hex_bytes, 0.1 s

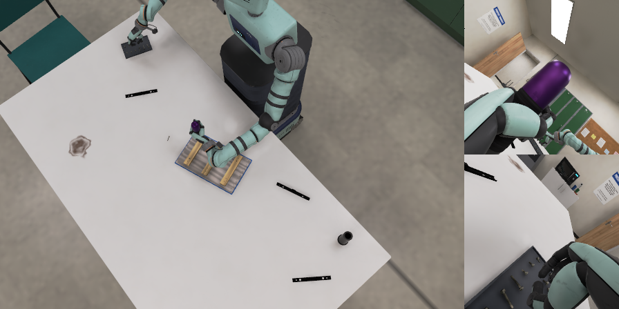R -587 1877 1314, -7 100 -3, -88 -7 -46, 2, tips 15 29 90, 15 50 92, 6 36 62. L -234 1718 802, 2 -23 97, 99 17 2, 0, tips 31 -52 87, 16 -28 63, 4 -27 62. Base. Camera 1909, -4 94 34, 100 5 0

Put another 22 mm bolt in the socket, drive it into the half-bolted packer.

800800800800800800FA9800800800800800800800800800800800800800800800FFF800800800800800800800800800800800800
